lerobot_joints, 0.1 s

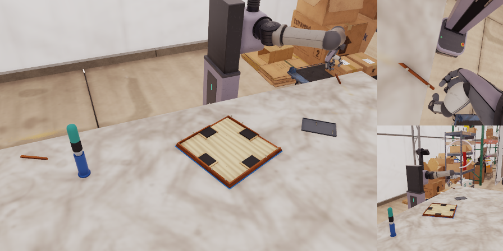R joints 103 57 68 105 -92 -77 -95, 489 -235 42, 52 -41 -74, -59 45 -67, 11, tips 14 23 91, 15 56 91, 5 37 62, -9 34 55. Torso joints 662. Base. Camera -857 -1492 914, 27 74 -61, 94 -35 0
{"j1.pos": 102.5, "j2.pos": 57.4, "j3.pos": 67.6, "j4.pos": 105.0, "j5.pos": -92.2, "j6.pos": -77.0, "j7.pos": -95.2, "grip.pos": 14, "thumb_x.pos": 14.5, "thumb_y.pos": 22.7, "thumb_z.pos": 90.8, "index_x.pos": 14.7, "index_y.pos": 56.0, "index_z.pos": 91.4, "middle_x.pos": 4.8, "middle_y.pos": 36.8, "middle_z.pos": 62.0, "ring_x.pos": -8.8, "ring_y.pos": 33.9, "ring_z.pos": 55.3, "t1.pos": 661.8, "forward.pos": 0.0, "left.pos": 0.0, "turn_left.pos": 0.0}

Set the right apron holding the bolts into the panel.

{"j1.pos": 100.3, "j2.pos": 53.6, "j3.pos": 70.8, "j4.pos": 87.5, "j5.pos": -71.7, "j6.pos": -84.9, "j7.pos": -113.3, "grip.pos": 14, "thumb_x.pos": 14.8, "thumb_y.pos": 22.4, "thumb_z.pos": 90.9, "index_x.pos": 14.4, "index_y.pos": 56.2, "index_z.pos": 91.4, "middle_x.pos": 4.7, "middle_y.pos": 36.9, "middle_z.pos": 62.2, "ring_x.pos": -8.8, "ring_y.pos": 33.9, "ring_z.pos": 55.4, "t1.pos": 661.9, "forward.pos": 0.0, "left.pos": 0.0, "turn_left.pos": 0.0}
